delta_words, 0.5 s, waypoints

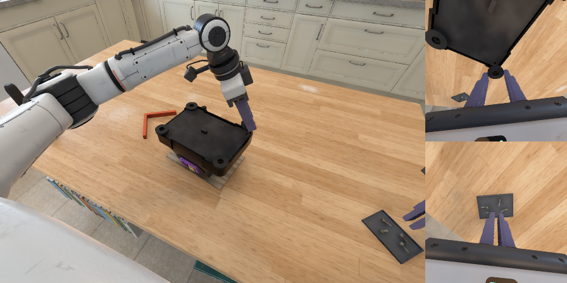R 471 474 188, 1 100 0, -16 0 99, 9. L 105 383 438, 42 91 2, -6 0 100, 39. Base. Head 25 47. Camera 556, 0 73 68, 100 0 0

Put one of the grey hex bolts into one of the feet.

R left 4 down 27 away 4 cw 4 open 1 L right 1 down 4 tipaway 0 close 39 B500500500
